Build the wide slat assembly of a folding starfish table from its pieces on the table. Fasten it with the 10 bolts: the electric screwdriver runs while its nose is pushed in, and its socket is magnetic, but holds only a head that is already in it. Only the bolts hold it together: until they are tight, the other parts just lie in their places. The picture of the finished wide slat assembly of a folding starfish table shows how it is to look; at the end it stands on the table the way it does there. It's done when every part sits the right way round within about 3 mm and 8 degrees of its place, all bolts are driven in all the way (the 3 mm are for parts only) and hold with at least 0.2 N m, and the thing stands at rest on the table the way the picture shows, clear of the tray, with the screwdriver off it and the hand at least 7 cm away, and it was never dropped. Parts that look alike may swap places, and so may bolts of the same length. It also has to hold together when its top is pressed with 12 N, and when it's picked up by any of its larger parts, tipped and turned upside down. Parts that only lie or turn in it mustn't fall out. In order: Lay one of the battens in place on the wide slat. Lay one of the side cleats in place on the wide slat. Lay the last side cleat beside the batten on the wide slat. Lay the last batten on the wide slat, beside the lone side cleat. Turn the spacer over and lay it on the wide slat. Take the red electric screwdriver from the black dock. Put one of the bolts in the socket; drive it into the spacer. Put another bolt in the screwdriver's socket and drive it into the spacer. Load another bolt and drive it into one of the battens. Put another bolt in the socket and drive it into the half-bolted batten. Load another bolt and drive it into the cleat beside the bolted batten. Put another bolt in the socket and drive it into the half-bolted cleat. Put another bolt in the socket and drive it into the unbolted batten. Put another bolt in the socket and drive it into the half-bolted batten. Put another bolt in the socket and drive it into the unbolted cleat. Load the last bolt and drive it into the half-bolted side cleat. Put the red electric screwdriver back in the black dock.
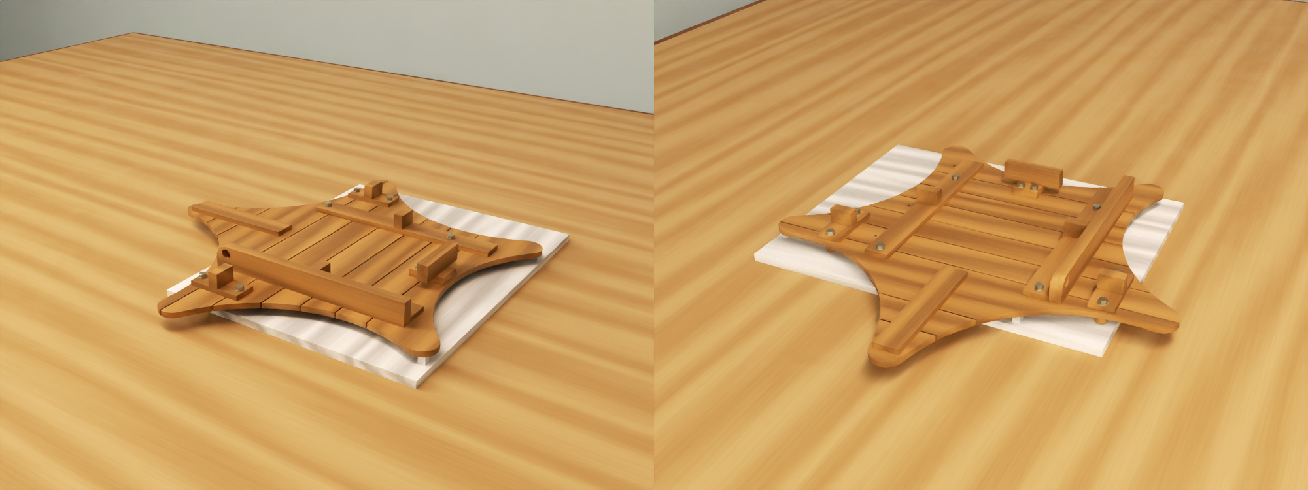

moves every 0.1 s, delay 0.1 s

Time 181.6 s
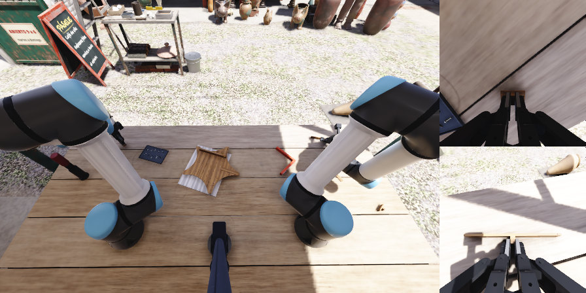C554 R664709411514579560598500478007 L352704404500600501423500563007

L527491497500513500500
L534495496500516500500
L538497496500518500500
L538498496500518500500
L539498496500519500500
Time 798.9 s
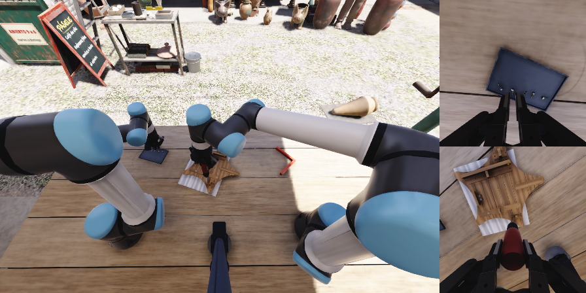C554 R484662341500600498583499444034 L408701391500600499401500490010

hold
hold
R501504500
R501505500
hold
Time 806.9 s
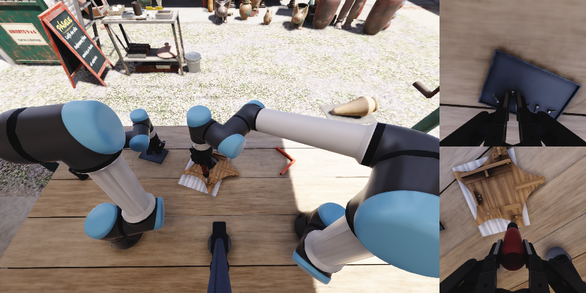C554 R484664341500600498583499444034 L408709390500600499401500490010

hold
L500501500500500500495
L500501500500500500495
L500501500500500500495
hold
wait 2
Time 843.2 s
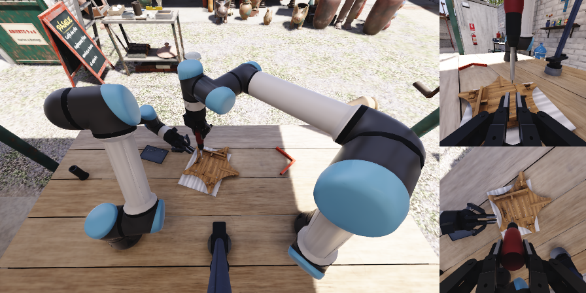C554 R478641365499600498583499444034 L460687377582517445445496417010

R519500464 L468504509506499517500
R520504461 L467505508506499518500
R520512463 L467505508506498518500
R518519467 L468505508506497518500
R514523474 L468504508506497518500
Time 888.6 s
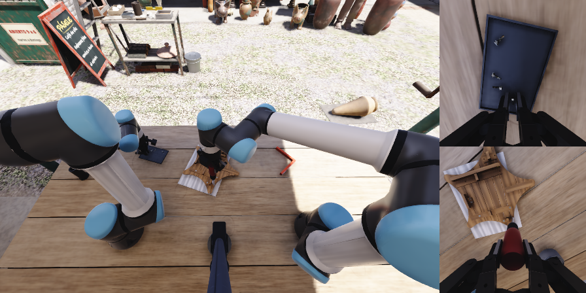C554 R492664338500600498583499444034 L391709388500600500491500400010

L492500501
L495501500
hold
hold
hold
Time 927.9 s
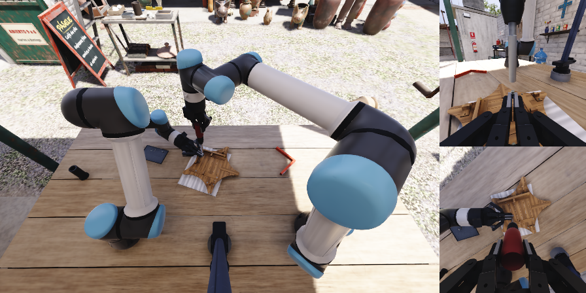C554 R478637371500600498583499444034 L476689372583507444444499417002

R500507500
R500505500
R500504500
R500505500
R500506500
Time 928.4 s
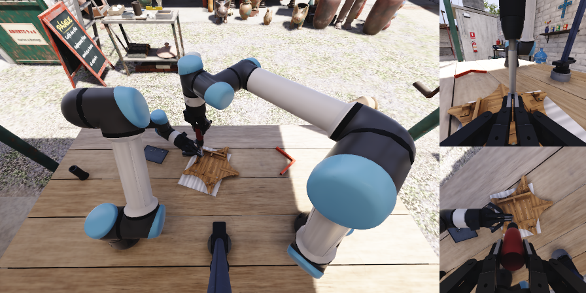C554 R478641371500600498583500444034 L476689372583507444444499417002

R500507500
hold
R499504500 L500498500
R499504501
hold
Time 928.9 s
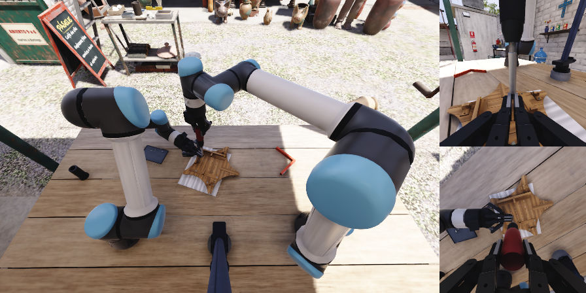C554 R477642371500600498583499444034 L475690372582507444444499417002

R499503501
hold
R500501500
R500498499500500500500
hold
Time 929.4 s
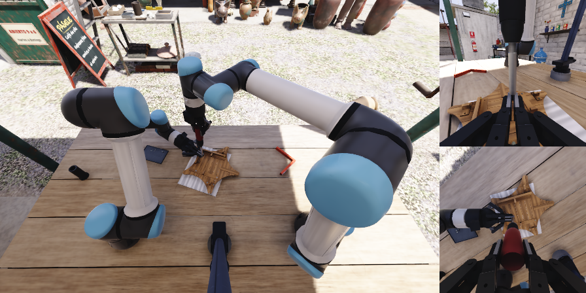C554 R477641372499600498583500444034 L476690372582507444444499417003

R500500500
hold
hold
hold
hold
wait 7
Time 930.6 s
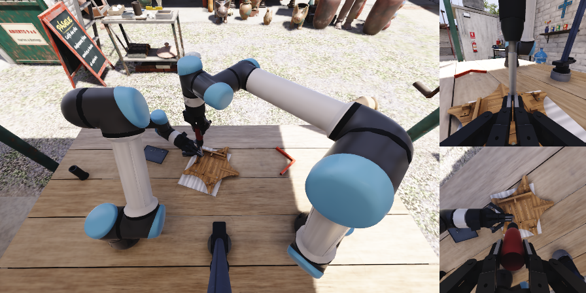C554 R477641372499600498583500444034 L476689372582507444444499417002

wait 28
L500500500500500500504
hold
hold
hold
L498499502
L495498504
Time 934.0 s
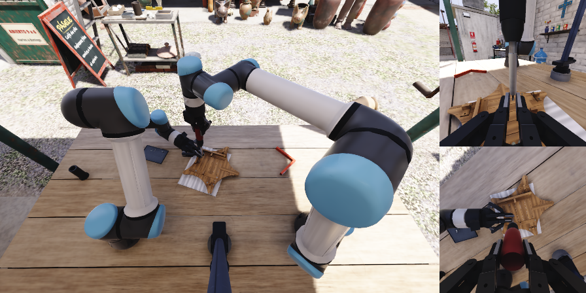C554 R477641372500600498583499444034 L476689372582507444444499417010

L490496507
L483494510502500500500
R501501501 L477493512504500501500
R500499506 L473495513507500502500
R501499513 L471498511511501502500
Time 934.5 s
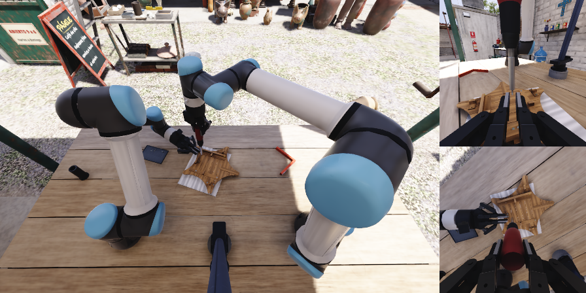C554 R477642372500600498583499444034 L468687376583509444444502417010

R501502519 L470501509514501503500
R502507522 L471502507516502505500
R502515525 L472503506517502506500
R502520523 L471504506518503506500
R501522516 L471504505518503506500
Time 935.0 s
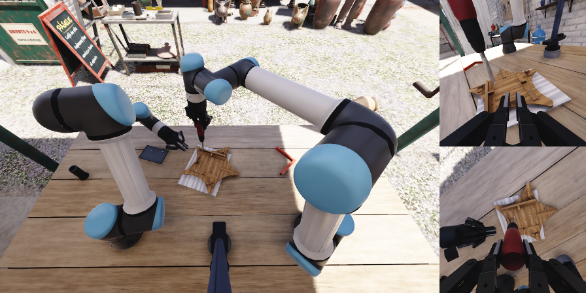C554 R478645382500600498583499444034 L452687381580529448442519421010

R500518510 L471504506518504506500
R500514505 L471504505518505506500
R501508503 L471504506518505507500
R500502501 L471504506517506507500
L470504506516506507500
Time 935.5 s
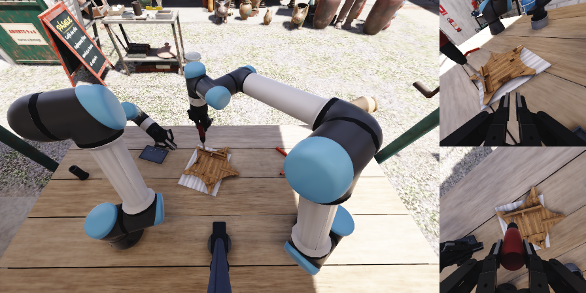C554 R478654388500600498583499444034 L436690384573553456434537435010

L471504505516506508500
L471504505516507508500
L471504506516508508500
L471503506516509508500
L471503506515509509500
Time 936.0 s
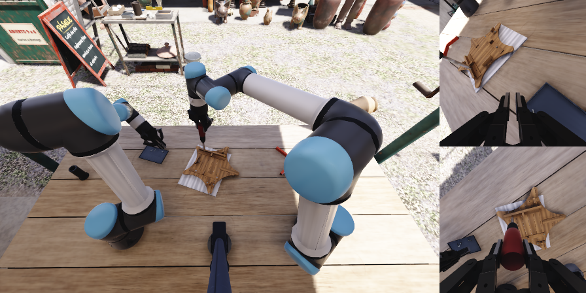C554 R478654388500600498583499444034 L419692387560573467422544456010

L470503506515508509500
L471504506514509509500
L472504506514510510500
L474505505513510510500
L478507505513509511500
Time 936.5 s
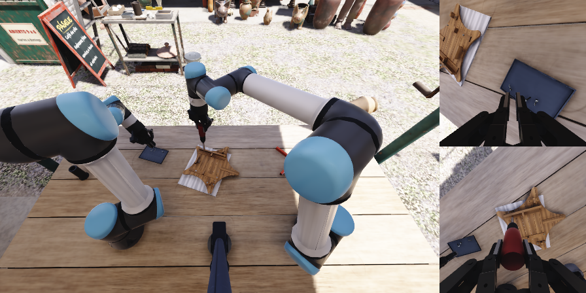C554 R478654388500600498583499444034 L403694390542589481410539482010

L483510504512510511500
L489511502511509510500
L494512501509508509500
L498510500507506507500
L500508500505504505500
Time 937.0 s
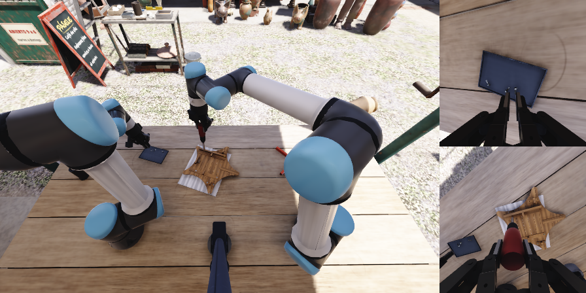C554 R478654388500600498583499444034 L395699392524597494403524504010

L501504500503502503500
L501502500
hold
hold
hold
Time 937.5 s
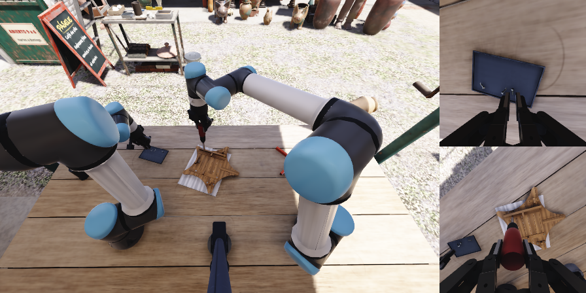C554 R478654388500600498583499444034 L395701392519598498402519509010

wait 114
R500500500
R500503499
R500506499
R500507499
R500507500
R500507500
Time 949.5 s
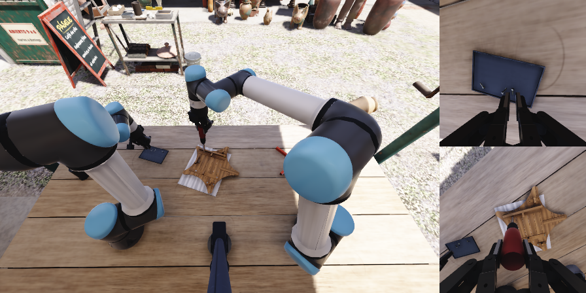C554 R478657387500600498583499444034 L395701392519598498402519509010

R500507500
R500505500
R500503500
R500503500
R500504500
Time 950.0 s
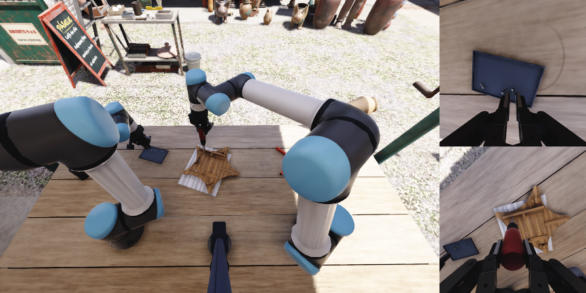C554 R478661387500600498583499444034 L395701392519598498402519509010

R500503500
R500503500
R500504500
hold
hold
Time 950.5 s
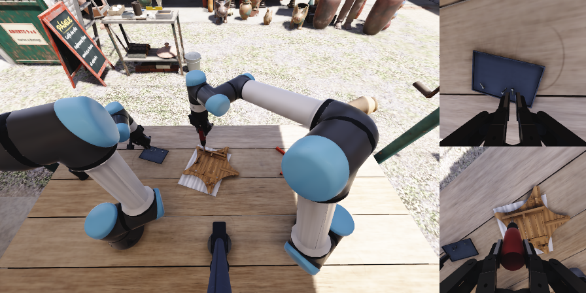C554 R478662387500600498583499444034 L395701392519598498402519509010

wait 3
R500504500
hold
R500504500
hold
R500505500
hold
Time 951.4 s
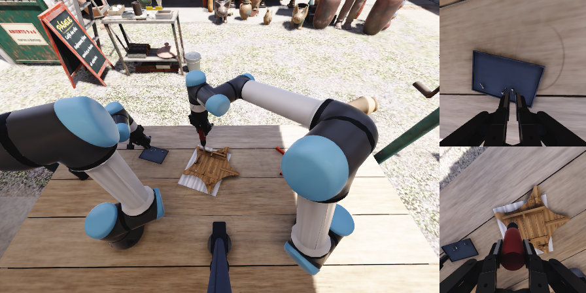C554 R478662387500600498583499444034 L395701392519598498402519509010

hold
hold
hold
R500505500
hold
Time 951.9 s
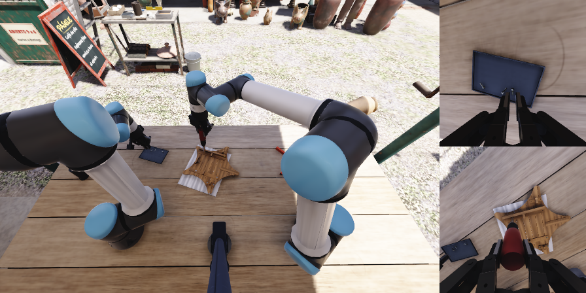C554 R478662387500600498583499444034 L395701392519598498402519509010

hold
hold
hold
R500505499
hold
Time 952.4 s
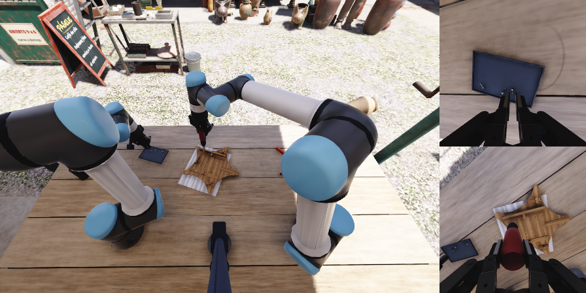C554 R478663387500600498583499444034 L395701392519598498402519509010

hold
hold
R500505500
hold
hold
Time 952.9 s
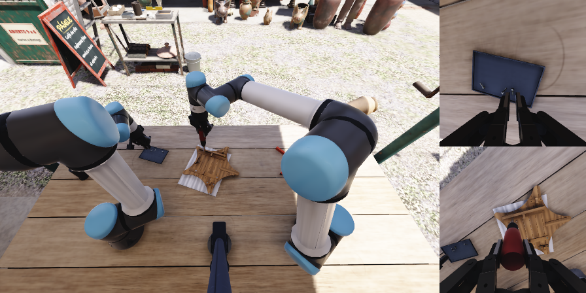C554 R478663387500600498583499444034 L395701392519598498402519509010

R501505500
hold
R500505500
hold
hold
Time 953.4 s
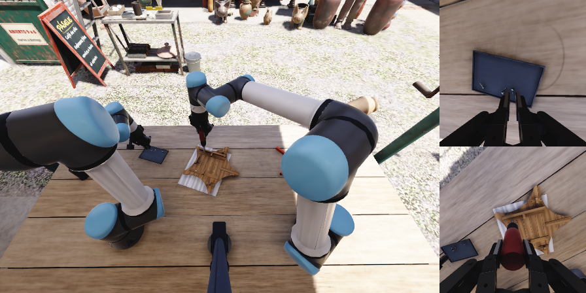C554 R478663387500600498583499444034 L395701392519598498402519509010

hold
hold
R500505500
L501502500500501500500
L501506500500502500500
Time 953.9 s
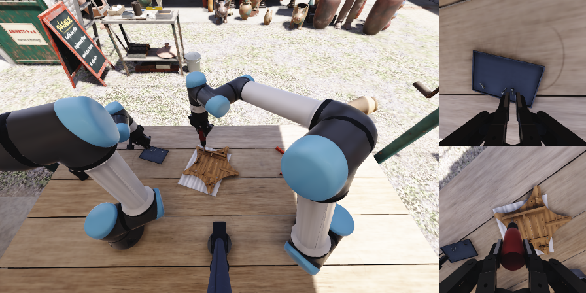C554 R478663387500600498583499444034 L395701392519598498402519509010

L502511500500503500500
R500505500 L503514500500503500500
L502513500500502500500
L502511499
L502507500
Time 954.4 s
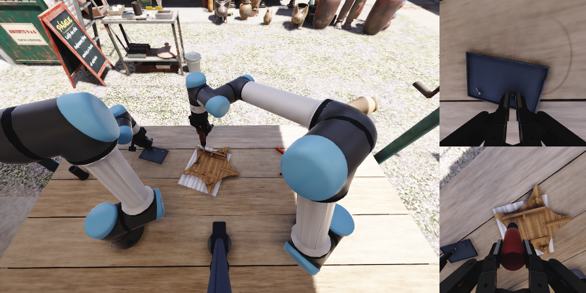C554 R478664387500600498583499444034 L396707392519598497403519513010

R501505500 L501505500
hold
R500505500 L500501500500500500497
hold
hold
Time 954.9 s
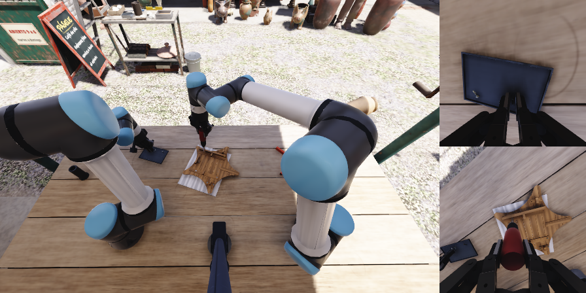C554 R478664387500600498583499444034 L396709392519598497403519513006

L499500499
L497500498500500500497
L496500498
L496500498500500500504
L497501498
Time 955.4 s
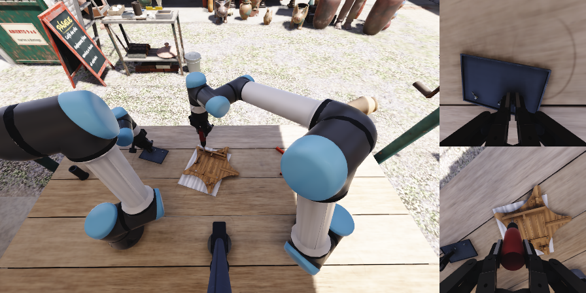C554 R478664387500600498583499444034 L395709392519598497403519513006

hold
hold
hold
L501501502500500503500
L501501504500500505500
L502501506501500508500
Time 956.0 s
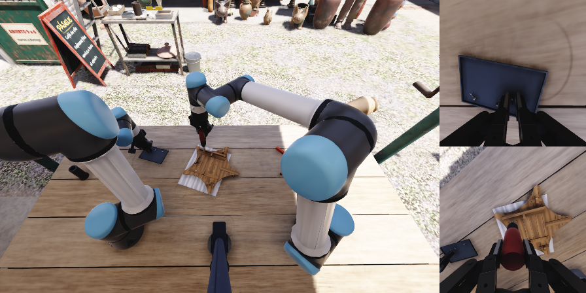C554 R478664387500600498583499444034 L395709392516599497402517513010

R500506500 L503501507502500511500
L503501508502500510500
L502501506502500508500
L501502504
L500502501
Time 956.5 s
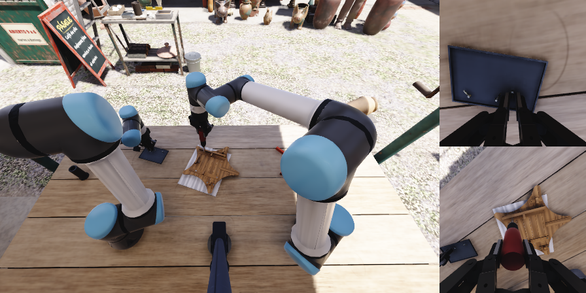C554 R478664387500600498583499444034 L396709395501600499401501514010

hold
hold
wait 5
L500502500500500500495
L500502500500500500495
L500502500500501500495
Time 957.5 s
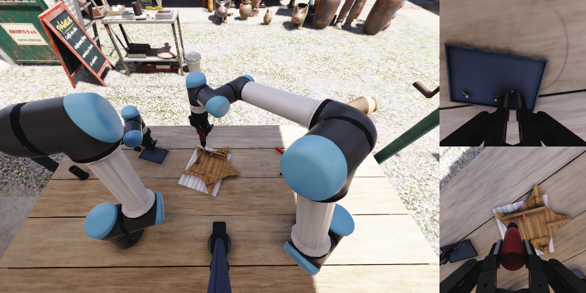C554 R478664388500600498583499444034 L396709395500600500401500513003

hold
hold
hold
hold
hold
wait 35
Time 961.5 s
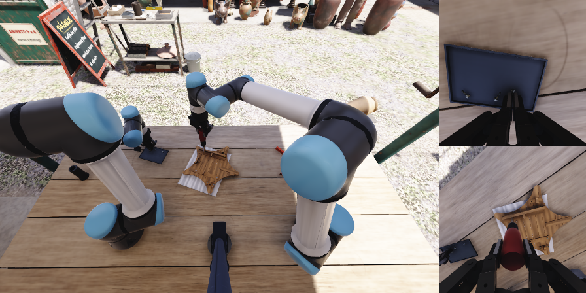C554 R478664388500600498583499444034 L396709395500600500401500514002

hold
hold
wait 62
L500499500
L500497500
L502492499500498500500
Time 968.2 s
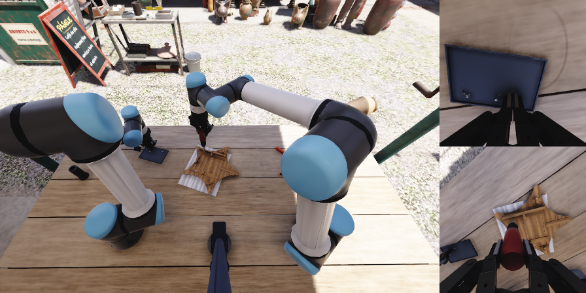C554 R478664388500600498583499444034 L396709395500600500401500514002

L505488497500496499500
R501505499 L510485495500493497500
L515485493500490495500
R500505500 L520485492499488494500
L524487490499485493500
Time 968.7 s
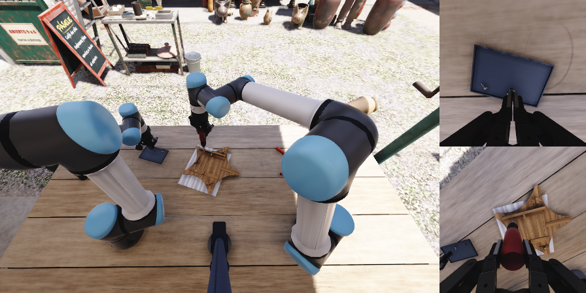C554 R478664387499600498583499444034 L401702393505600500400505502002

L525488489499483493500
L526488489498484492500
L527488488498484492500
R500506500 L526490488498484492500
L526493489497484492500
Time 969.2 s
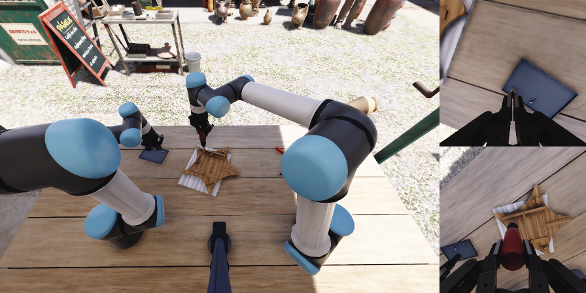C554 R478664387500600498583499444034 L415696387518598502406517471002

L526494489496484491500
L527496488496484491500
L528497488496484492500
L528498488495484492500
L528498488495484491500
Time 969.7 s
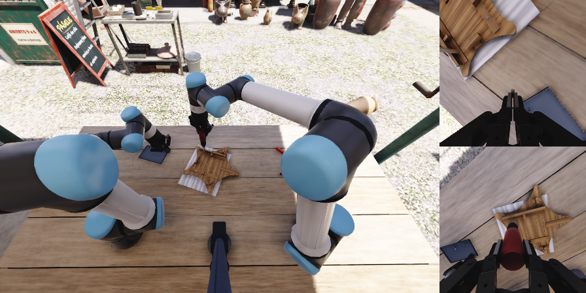C554 R478664388500600498583499444034 L430693380531595503423527443002

L528498488495484491500
L528498487494485492500
L527499488494485492500
L527501488494485491500
L527503488493485491500
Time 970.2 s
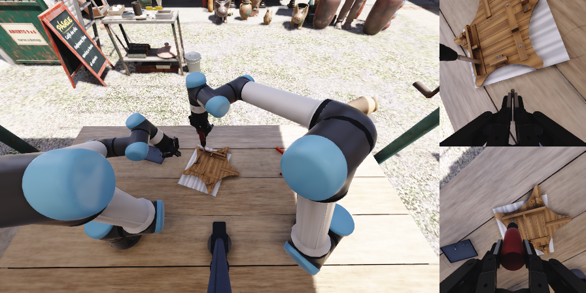C554 R478664388500600498583499444034 L446692374544590504448529420002

L527505488492486491500
L527506488492486491500
L527508488492486491500
L526508489492486491500
L526509489491486491500
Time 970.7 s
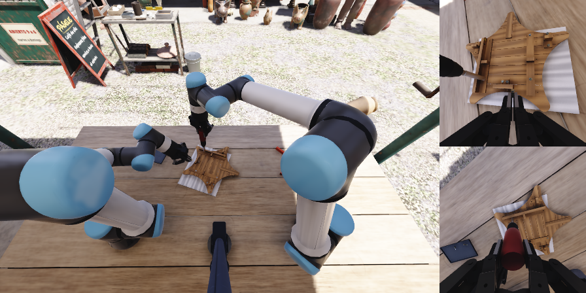C554 R478664388500600498583499444034 L460695367556583505476522405002

L524509491491487491500
L522510493491487491500
L518511496491488492500
L515512497491490492500
L510511499494492493500
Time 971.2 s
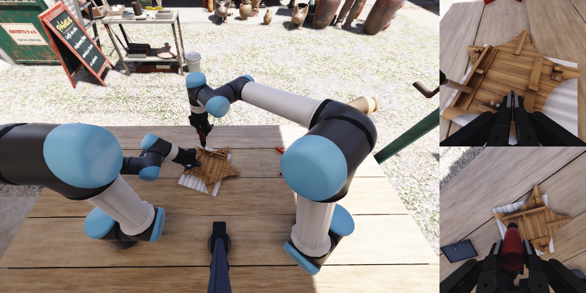C554 R478664387500600498583499444034 L472701363566575506502506400002

L506510500496494495500
L503508501497496497500
L502506501
L500505501
L500503500
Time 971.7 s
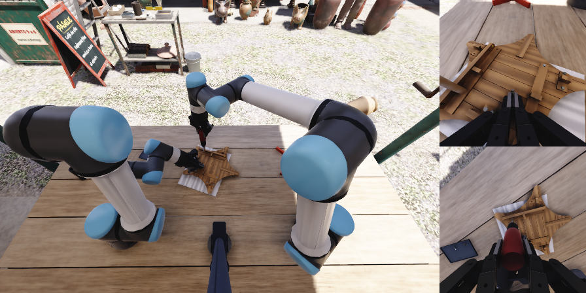C554 R478664388500600498583499444034 L475705364570571507510500401002

R501505499
hold
R500505500
R500506500
hold
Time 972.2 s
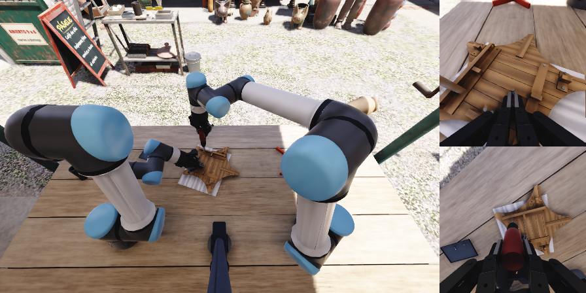C554 R478664387500600498583499444034 L475705364571570507510500401002

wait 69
R500505500
R500503500
R500500500
R500494499
R500486498
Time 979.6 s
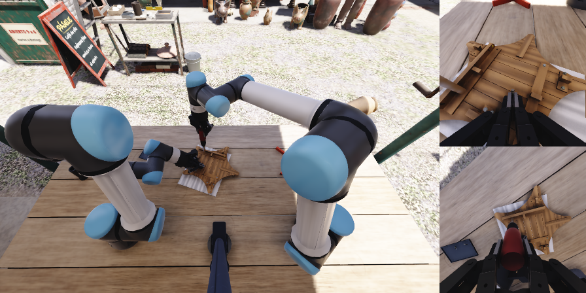C554 R478663387500600498583499444034 L475705364571570507510500401002

R500473497 L500500500
R500462496 L500496500500501500500
R499454494 L499492500499502498500
R498453490 L499489501499504495500
R497460481 L499489501498506491500
